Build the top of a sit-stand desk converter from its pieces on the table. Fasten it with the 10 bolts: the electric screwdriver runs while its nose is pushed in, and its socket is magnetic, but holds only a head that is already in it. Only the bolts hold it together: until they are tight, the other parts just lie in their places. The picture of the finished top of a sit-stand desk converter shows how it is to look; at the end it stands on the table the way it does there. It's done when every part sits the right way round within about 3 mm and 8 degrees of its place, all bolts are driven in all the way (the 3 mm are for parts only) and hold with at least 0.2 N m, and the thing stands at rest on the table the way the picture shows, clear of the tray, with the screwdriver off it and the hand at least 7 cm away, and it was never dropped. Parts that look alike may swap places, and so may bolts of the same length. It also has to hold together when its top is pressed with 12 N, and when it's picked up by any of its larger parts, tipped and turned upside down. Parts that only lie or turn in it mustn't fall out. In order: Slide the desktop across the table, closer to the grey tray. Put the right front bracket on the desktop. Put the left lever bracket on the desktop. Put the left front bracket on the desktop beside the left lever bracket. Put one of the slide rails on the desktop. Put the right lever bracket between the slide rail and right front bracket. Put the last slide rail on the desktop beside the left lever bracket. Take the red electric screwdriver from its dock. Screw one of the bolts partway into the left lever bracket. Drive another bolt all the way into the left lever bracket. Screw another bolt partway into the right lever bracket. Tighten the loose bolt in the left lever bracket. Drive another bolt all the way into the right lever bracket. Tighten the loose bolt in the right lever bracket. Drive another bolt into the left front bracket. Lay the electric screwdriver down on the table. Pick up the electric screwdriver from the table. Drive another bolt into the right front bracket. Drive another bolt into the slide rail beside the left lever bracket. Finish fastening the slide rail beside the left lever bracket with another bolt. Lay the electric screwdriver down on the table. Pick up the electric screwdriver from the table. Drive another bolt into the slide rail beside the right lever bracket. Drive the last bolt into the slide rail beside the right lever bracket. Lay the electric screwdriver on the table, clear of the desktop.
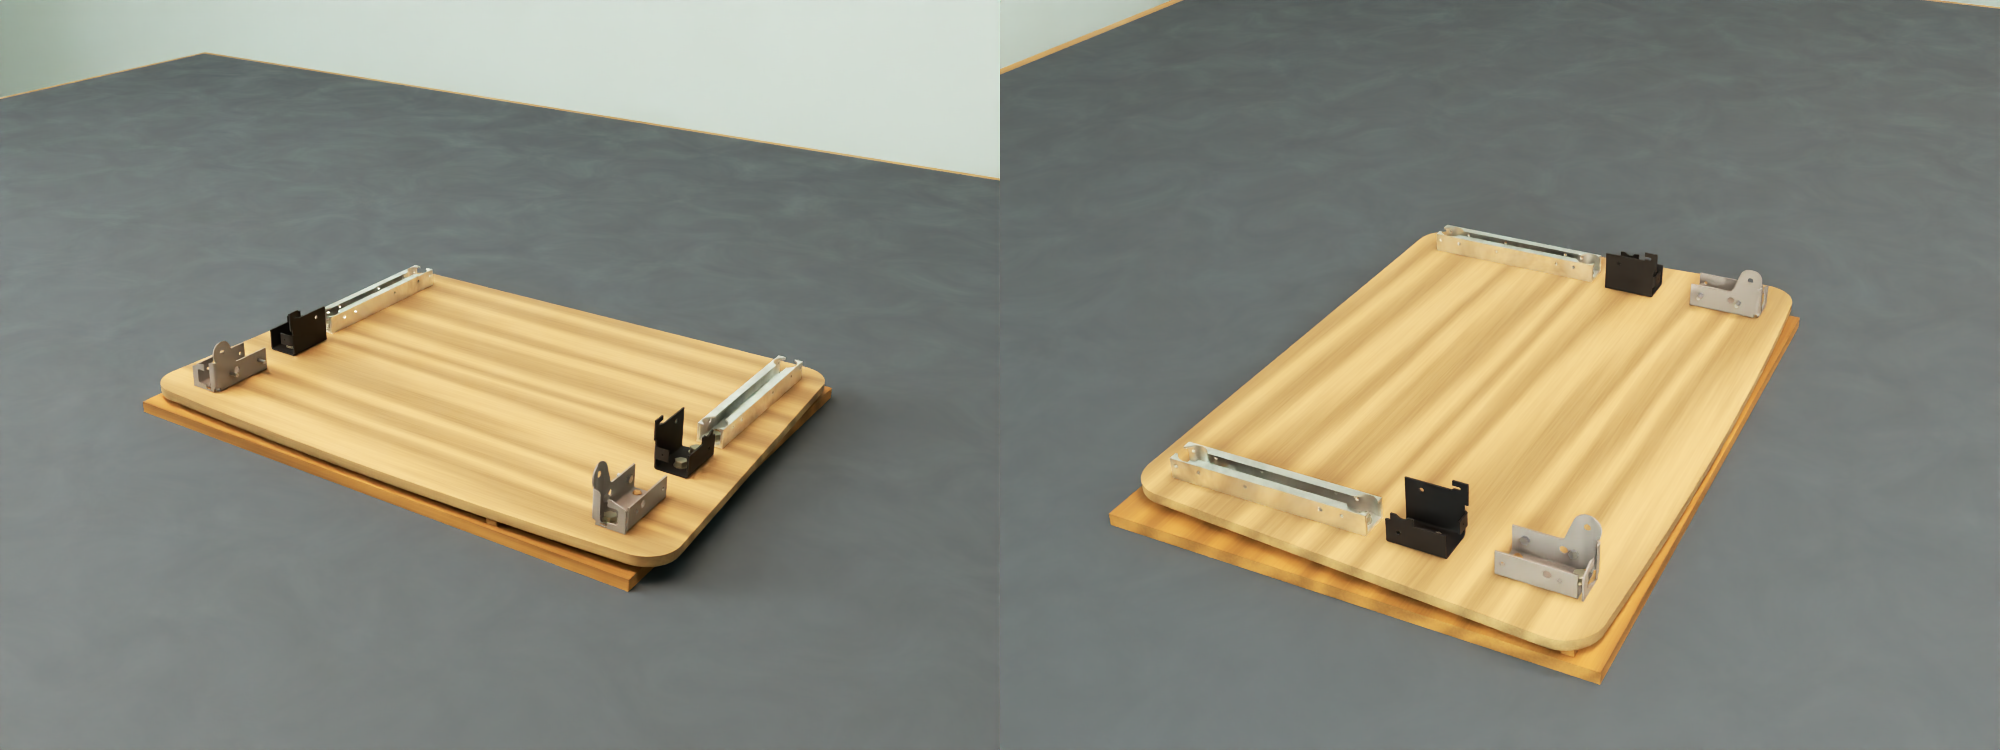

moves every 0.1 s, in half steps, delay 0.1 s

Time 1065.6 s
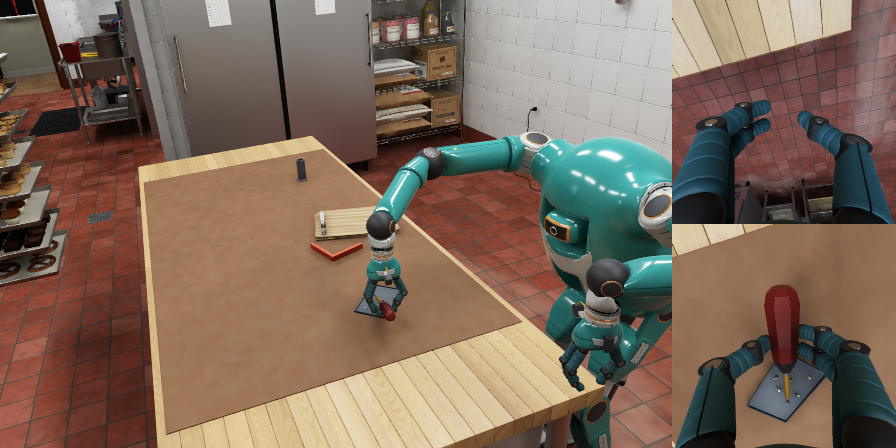C527 R517712541502599487401500484024t500479645i512521646m488521646e556638609 L611695449500600500600500507029t500524645i512478646m488477646e684625436

hold
Ri500483494
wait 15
R499500504
R496500507
R493500513
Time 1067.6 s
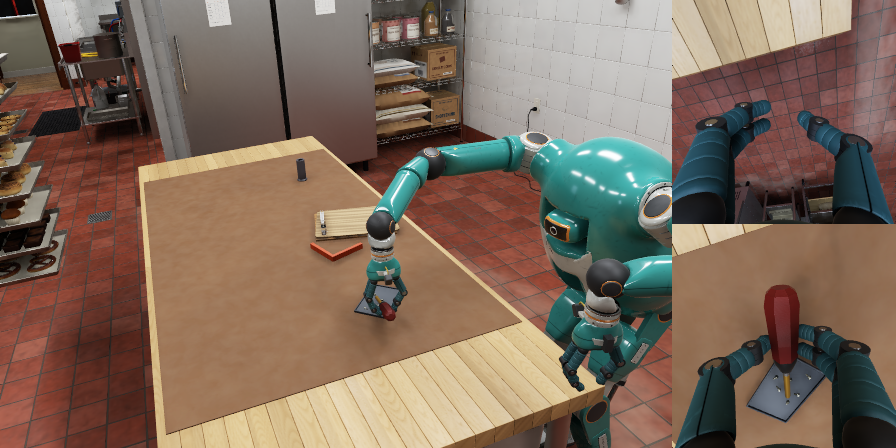C527 R517712541502599487401500484024t500479645i512521646m488521646e556638610 L611695449500600500600500507029t500524645i512478646m488477646e684625436

R492500514
R492502517
R490502518
R490502518
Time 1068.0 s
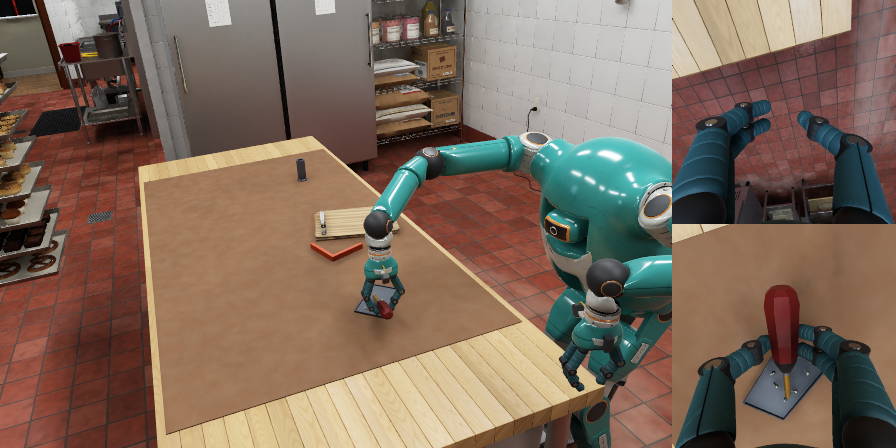C527 R515713544502599487401500484024t500479645i512521646m488521646e556638612 L611695449500600500600500507029t500524645i512478646m488477646e684625436

R492504517
R494508514
R500510511
R507506507
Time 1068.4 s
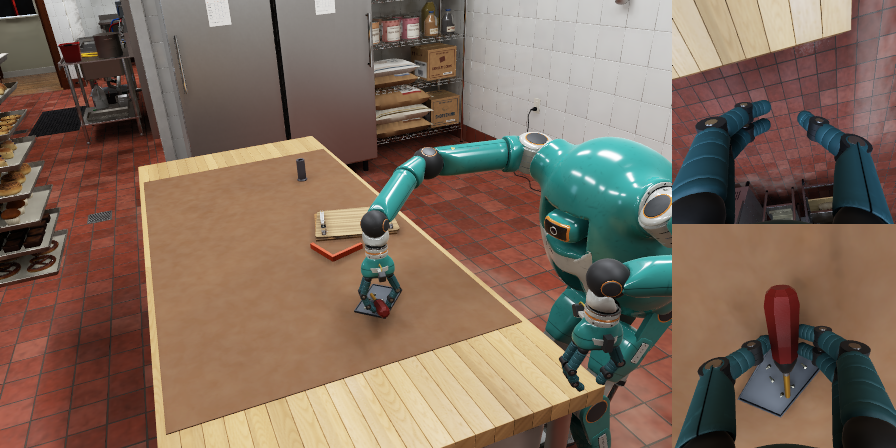C527 R514715548502599487401500484024t500479645i512521646m488521646e555639615 L611695449500600500600500507029t500524645i512478646m488477646e684625436

R511500503
R513498499
R510498499
hold
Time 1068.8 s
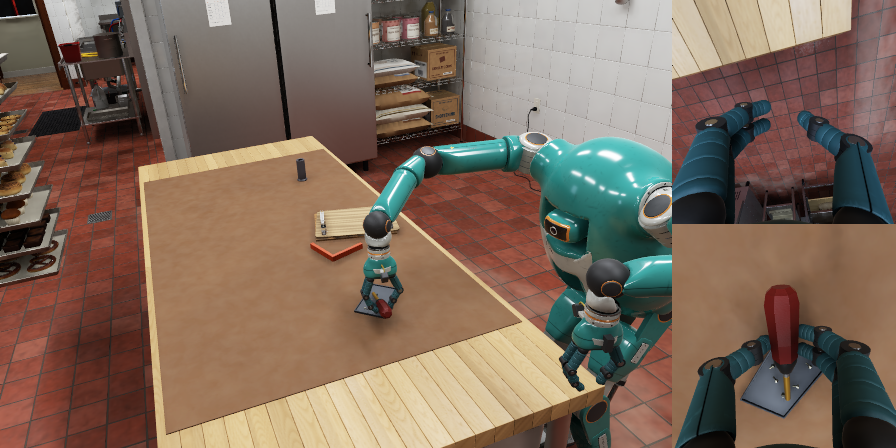C527 R516715548502599487401500484024t500479645i512521646m488521646e555639616 L611695449500600500600500507029t500524645i512478646m488477646e684625436

hold
R499494499
R499490499
R501484496
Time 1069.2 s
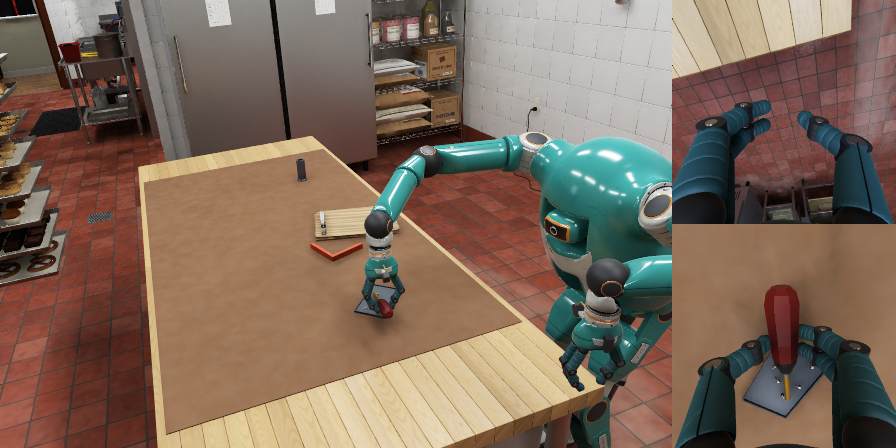C527 R516715548502599487401500484024t500479645i512521646m488521646e555638616 L611695449500600500600500507029t500524645i512478646m488477646e684625436

R507480496501498499500
R521484490501488499500
R537494486500480500500
R540498486500478500500e500490500
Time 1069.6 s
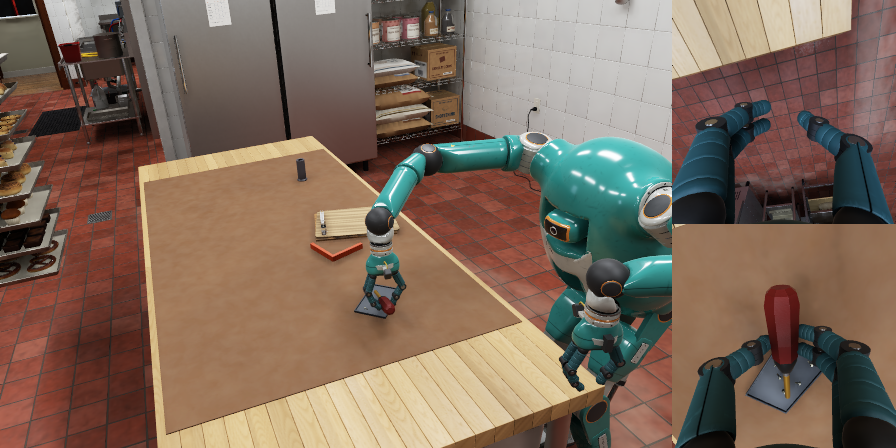C527 R520712546503599488402501478024t500479645i512521646m488521646e555637616 L611695449500600500600500507029t500524645i512478646m488477646e684625436

R535500487500478500500
R530500487500484500500
R520502489500492500500
hold
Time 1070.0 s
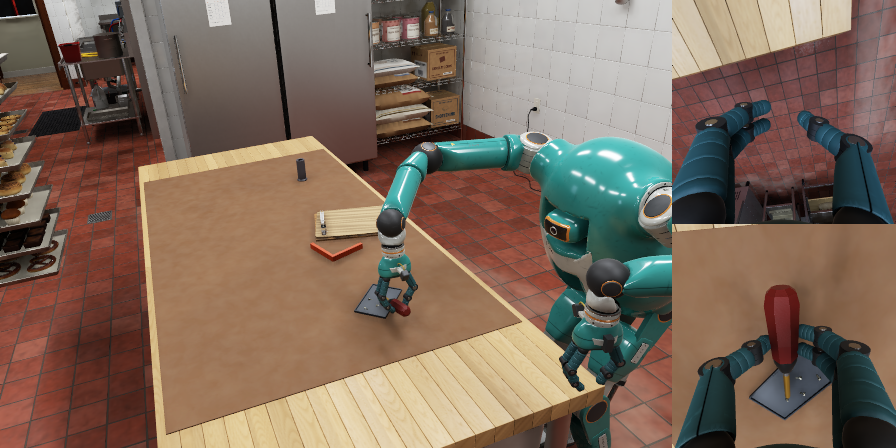C527 R527712544504599488406500465024t500479645i512521646m488521646e555636616 L611695449500600500600500507029t500524645i512478646m488477646e684625436

R504498499501498499500
hold
R500498500500500500500
hold
